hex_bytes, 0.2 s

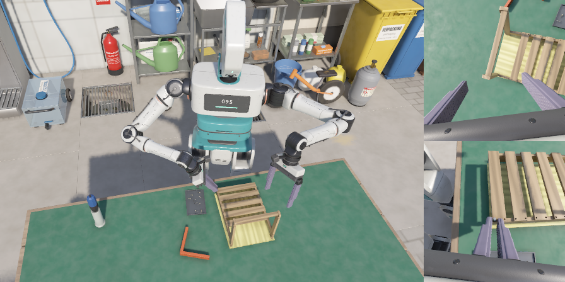R 71 1331 993, 57 82 2, 3 0 -100, 11. L 325 1115 803, -13 95 -28, -58 16 80, 116. Base. Camera 1395, 3 71 71, 100 -4 0

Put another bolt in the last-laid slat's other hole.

8147F57DE800800800E9C800800800800800800186800800800
